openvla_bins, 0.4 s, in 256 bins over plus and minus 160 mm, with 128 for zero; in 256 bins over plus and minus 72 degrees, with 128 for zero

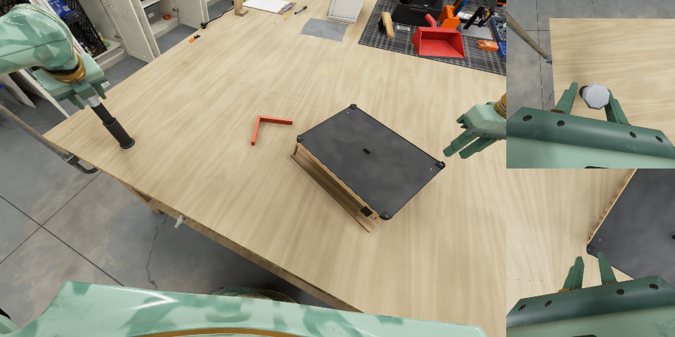R 501 -41 478, 0 55 84, -99 -13 9, 27. L -434 -186 523, -36 18 92, 70 -60 39, 47. Base. Camera 1279, 0 -55 -84

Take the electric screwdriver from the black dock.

128 128 128 128 128 128 62 127 128 129 128 128 128 17 128 128 128
